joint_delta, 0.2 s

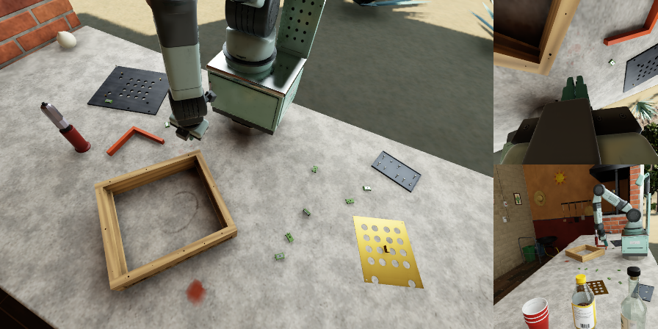R joints -4 43 -6 138 -47 20 44, 250 -104 91, -25 -30 -92, 8 -95 29, 6. Camera 604 231 644, -51 -19 -84, -44 89 6

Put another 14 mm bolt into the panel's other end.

R626505507486474493384494
